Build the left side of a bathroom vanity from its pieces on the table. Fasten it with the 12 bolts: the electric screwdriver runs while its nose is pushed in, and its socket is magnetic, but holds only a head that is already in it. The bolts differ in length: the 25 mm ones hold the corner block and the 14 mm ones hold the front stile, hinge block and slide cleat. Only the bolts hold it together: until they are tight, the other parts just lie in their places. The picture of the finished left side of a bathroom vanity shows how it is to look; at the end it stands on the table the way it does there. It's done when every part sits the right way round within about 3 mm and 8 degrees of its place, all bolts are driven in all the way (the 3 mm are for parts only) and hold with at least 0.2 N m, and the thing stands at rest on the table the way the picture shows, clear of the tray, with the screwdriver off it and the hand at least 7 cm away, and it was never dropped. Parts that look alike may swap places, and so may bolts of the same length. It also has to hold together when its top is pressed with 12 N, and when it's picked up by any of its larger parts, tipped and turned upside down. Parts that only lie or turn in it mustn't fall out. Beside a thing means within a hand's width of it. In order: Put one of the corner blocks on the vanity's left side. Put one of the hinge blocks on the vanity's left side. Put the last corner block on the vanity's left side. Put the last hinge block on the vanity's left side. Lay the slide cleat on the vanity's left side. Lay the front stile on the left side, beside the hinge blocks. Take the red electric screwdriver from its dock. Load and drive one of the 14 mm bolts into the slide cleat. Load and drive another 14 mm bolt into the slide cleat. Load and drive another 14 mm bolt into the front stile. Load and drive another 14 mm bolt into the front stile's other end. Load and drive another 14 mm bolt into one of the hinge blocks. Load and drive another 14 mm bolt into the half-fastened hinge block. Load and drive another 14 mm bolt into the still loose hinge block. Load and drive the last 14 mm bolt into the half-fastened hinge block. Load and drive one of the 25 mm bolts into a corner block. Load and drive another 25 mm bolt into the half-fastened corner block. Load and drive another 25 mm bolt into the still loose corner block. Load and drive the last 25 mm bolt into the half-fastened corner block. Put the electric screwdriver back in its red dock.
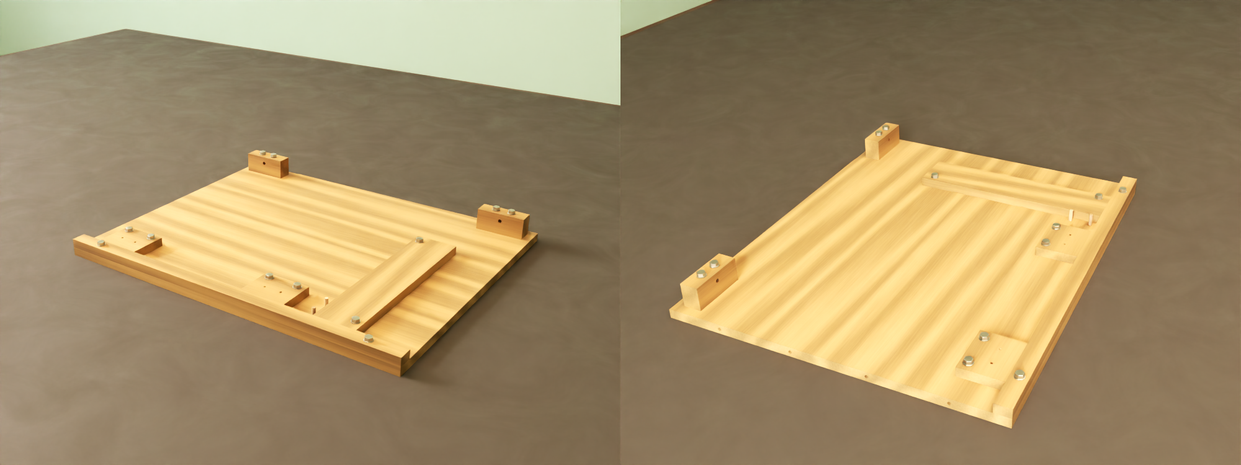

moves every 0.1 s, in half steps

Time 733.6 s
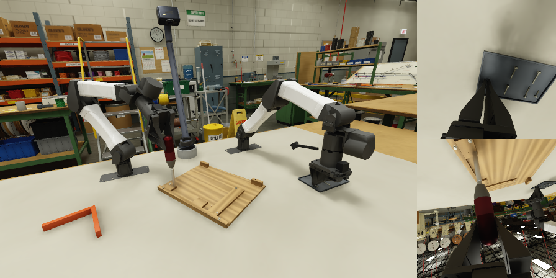C519 R464560397557559443568505573035 L589598398498600499594502535005

R427606541525496551500
R425608542
R423608541528496552500
R423610542
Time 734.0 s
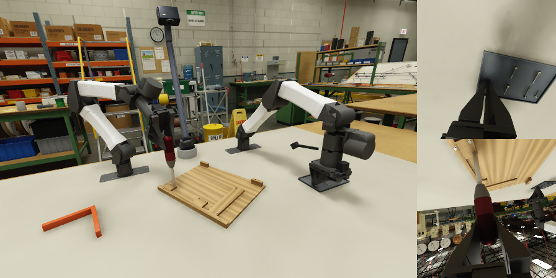C519 R464561397557559443568505573035 L589598398498600499594502535005

R424610544
R423610542526494552500
hold
hold
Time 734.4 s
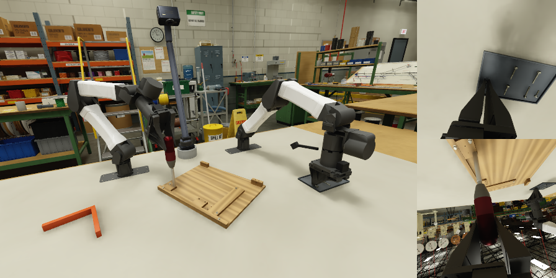C519 R464561397558559444567506574035 L589598398498600499594502535005

hold
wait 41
R421608541
R441580530522498541500 L502502499
R469542515515498527500 L502504499
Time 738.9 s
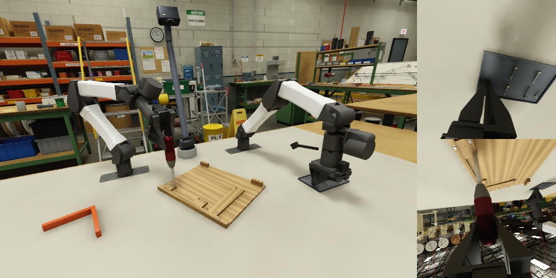C519 R464560397558559444567505574035 L589598397499600499594502535005

R483520506510498518500 L503504501
R494506500505500509500 L502502499500500500495
R499496496501500502500
R503486491501500496500
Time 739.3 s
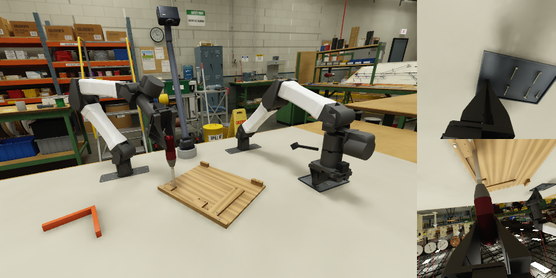C519 R465558396558559444567505574035 L589599398499600499594502535001

R505482484504500492500
R503480478507502489500
R501480470510502486500
R497482465515500482500
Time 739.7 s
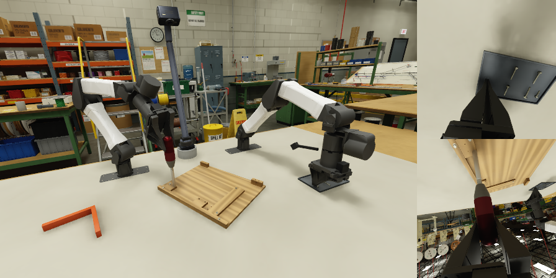C519 R464559394560562448567498574035 L589599397499600499594502535001

R494484458521500480500
R491488454523500480500
R490490451525500479500
R490494451525500481500
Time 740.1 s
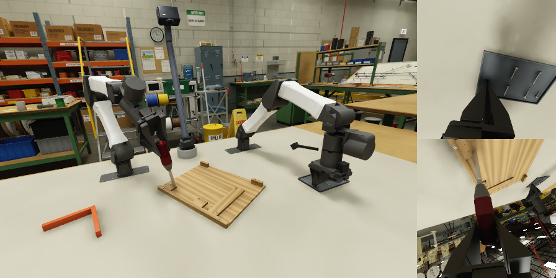C519 R461560387565565461565478573035 L589599397499600499594502535001

R492496450525500481500
R492496450525500481500
R493496454523500480500
R496494461518500479500
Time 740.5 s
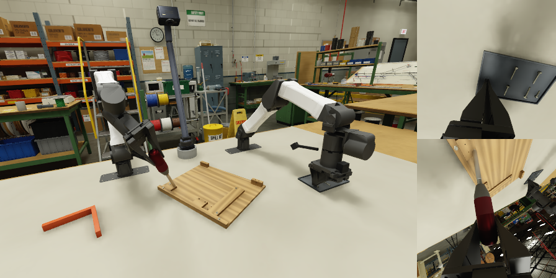C519 R459563380571566474563458565035 L589599397499600499594502535001

R500490468515498480500
R504486475513496481500
R508480478511496482500
R509476484509496482500
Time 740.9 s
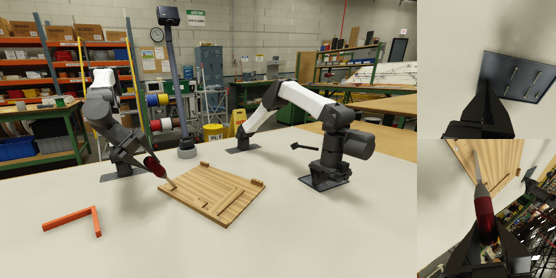C519 R457565377575564481561447559035 L589599397499600499594502535001

R511476488509496482500
R511478490509496482500
R509480491
R510478492500498487500
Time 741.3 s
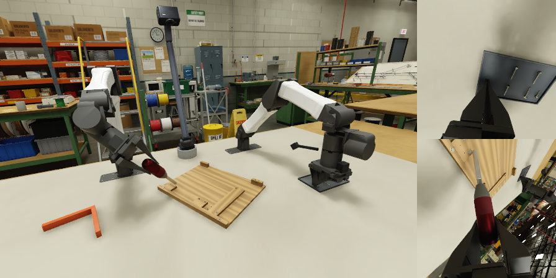C519 R457566375578561487558439554035 L589599397499600499594502535001

hold
R511474496
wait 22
L502500499
R513470496 L499488498498502501500
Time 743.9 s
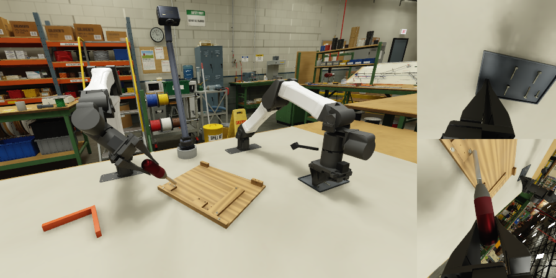C519 R457566375578561487558438554035 L589598397498600499594502535001

R519462494497496491500 L492476496496502499500
R532452487496498493500 L484466491491506497500
R549444482496496493500 L469456483484512495500
R572438476496496493500 L444450477474520492500
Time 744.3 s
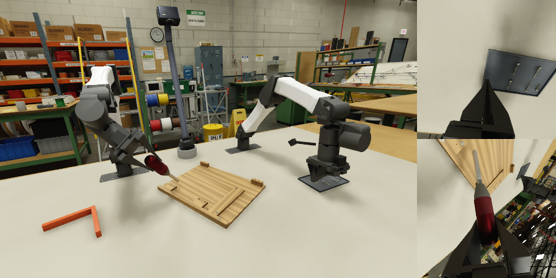C519 R462561373577562487558439554035 L585593395500600492596502530001

R591438470496496495500 L423450473463528489500
R607438468494496494500 L404456479456534487500
R617438471491496492500 L394464487452536489500
R620438481492498490500 L390472505451538491500
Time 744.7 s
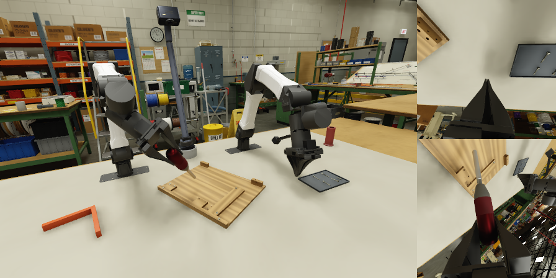C519 R479555367576564487559442556035 L566585391503593463600500508001

R621438489492498488500 L389476520451538491500
R624438499493498485500 L390480537451538493500
R626438506492498484500 L391484545449540494500
R625436513 L401492552452538495500
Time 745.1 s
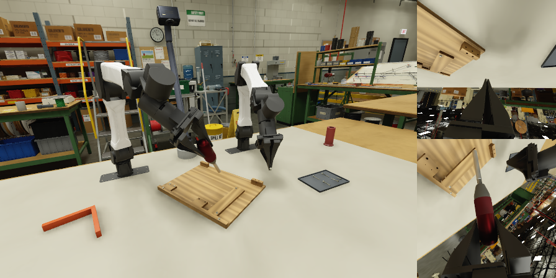C519 R497550367576563486558442557035 L548581396495578437599495486001

R621436521494498481500 L412496553456534496500
R616436525493498479500 L432498544468526498500
R606440528493500479500 L453496530477518499500
R589446525494500481500 L473494515487510500500
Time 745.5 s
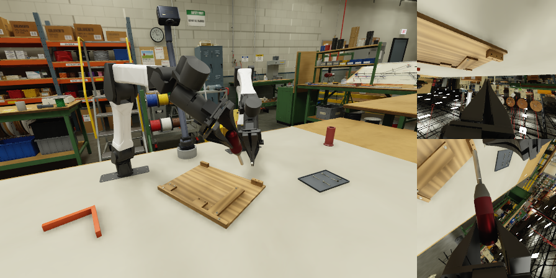C519 R518546372578561485557440557035 L534580404483560422595487470001

R568452521496498480500 L489492504
R546458516 L497494499497502499500
R530460509
R522460501 L497496499
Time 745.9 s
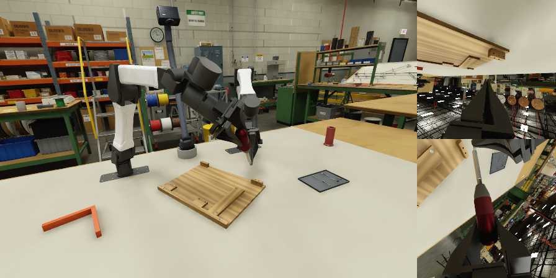C519 R523547376579559486556439557035 L533579404483559421594487470001

R518460498495500485500
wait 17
R516456499
hold
hold
hold
hold
hold
hold
hold
hold
hold
hold
hold
hold
hold
hold
hold
L497496499
L496494495
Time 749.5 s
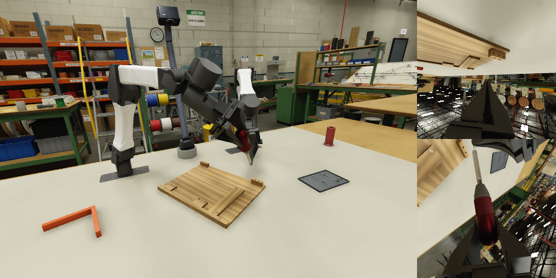C519 R523547376579560486556440557035 L533579404483559421594487469001

L496492493
L497490491
R515458501 L497488491498500501500
R516464505498498488500 L496484487494500500500
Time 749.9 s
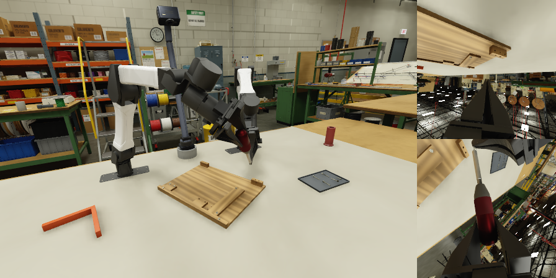C519 R523547376579560486556440557035 L532578403482559421594487469001

R516472511501496489500 L496476480490500501500
R516472518503494489500 L494470475486502503500
R516472524504494488500 L492466471
R518472528507492489500 L490468470
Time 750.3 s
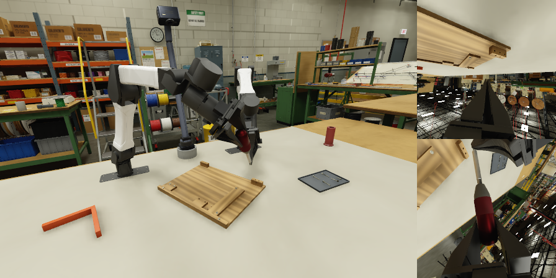C519 R523547376579560486556439556035 L532578403483559421594487469001

R518472530507490489500 L492466469
R518472536509490489500 L491460467490502501500
R516472541511488488500 L490454463492502501500
R513470544510484486500 L491450461490504501500
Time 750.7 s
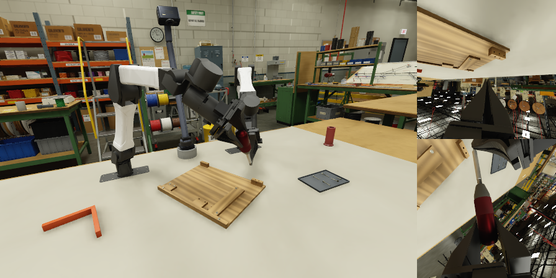C519 R524548376579560486556439556035 L532578403484564425594487469001

R510470547509480484500 L490448457485508505500
R510470549508476480500 L490448457482514508500
R512470549508474478500 L488450458481518513500
R514468548506470475500 L490450459482520515500
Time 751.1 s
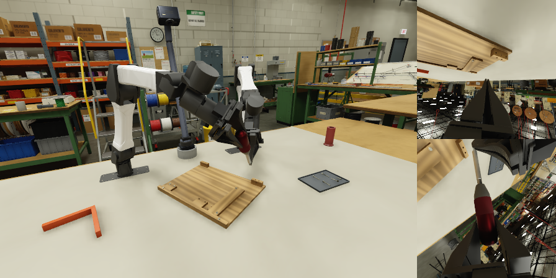C519 R523548376582556489550438560035 L532578403478567429593492463001

R515466546506468473500 L490452459482522515500
R513466546504466473500 L490454459482524515500
R513466546504466473500 L491456461482526516500
R511466547502468474500 L491458461484526516500
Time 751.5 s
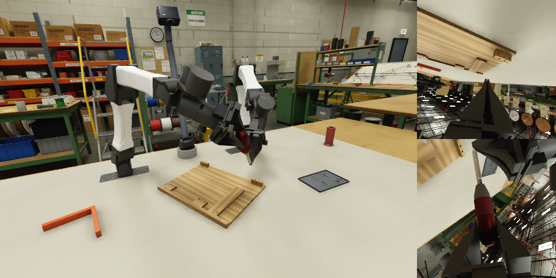C519 R524548376588548498536436568035 L532578403464567435588502453001

R510468543502468474500 L492458463484524516500
R510474541503468476500 L492460463484524516500
R511478539503468478500 L490462465484524516500
R511480539503468478500 L493466466484524516500
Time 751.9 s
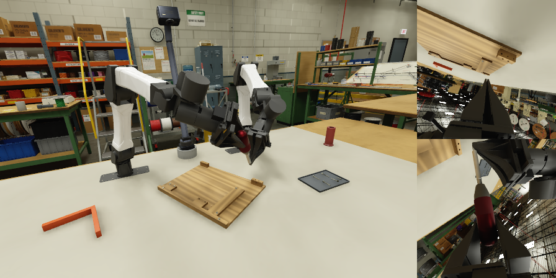C519 R524547376592538507520436575035 L532578403448565444580513442001

R510482537504472480500 L494468468487522513500
R508486535506476485500 L491468467490518508500
R504490532 L492466465492514501500
R506494530504484494500 L494464464492512496500
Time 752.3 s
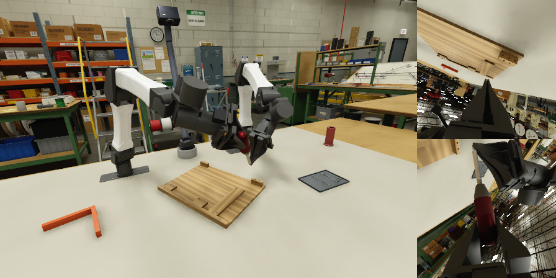C519 R524548376593533513512437576035 L532578403442567453575520437001

R504492524503488495500 L496468468494508494500
R505478515499490492500 L497478480496504495500
R506466506496494487500 L502490493499502496500
R508454499491496484500 L503500503501502497500
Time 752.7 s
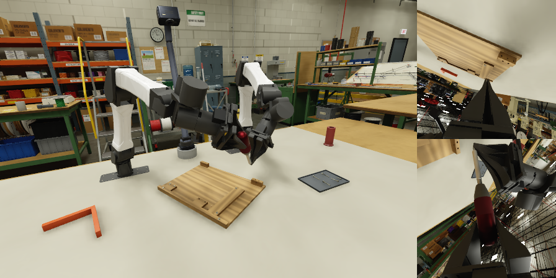C519 R524548376594533512512437577035 L532578403445571457575520437001

R509446495487496481500 L502506512506500498500
R509444495 L500506513
hold
L499508511
hold
L502508512
hold
R509444497 L499508511506500498515
R508448499491496484500 L500504506504500499510
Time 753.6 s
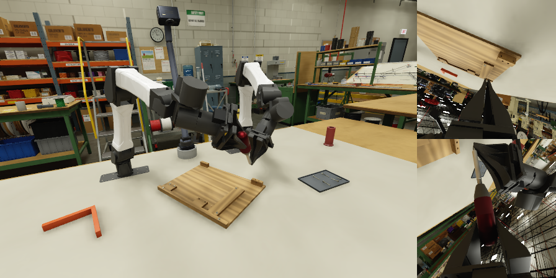C519 R524548376594533512512437577035 L533578403445572457575520436014

R506452498493498485500 L503502501500500500500
R506452498
hold
hold
hold
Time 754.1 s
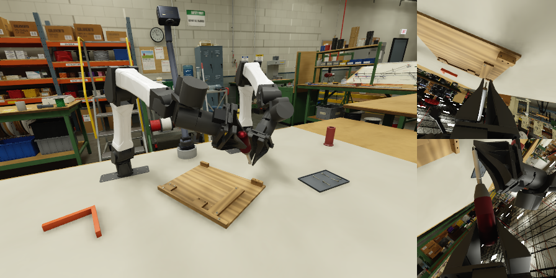C519 R524548376594532512512437577035 L533578403445572457575520436011

hold
hold
hold
hold
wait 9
